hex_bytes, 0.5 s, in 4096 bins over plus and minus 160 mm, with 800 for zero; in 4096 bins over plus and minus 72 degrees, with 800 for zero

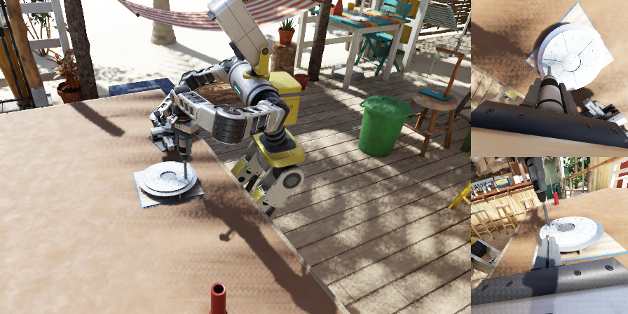R -236 792 1249, 40 12 -91, -91 0 -41, 2. L -159 701 1089, 0 100 0, -81 0 58, 33. Base. Camera 873, 2 55 83, 100 -4 0

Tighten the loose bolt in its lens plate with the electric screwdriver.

800800800800800800FF7800800800800800800CA0800800800
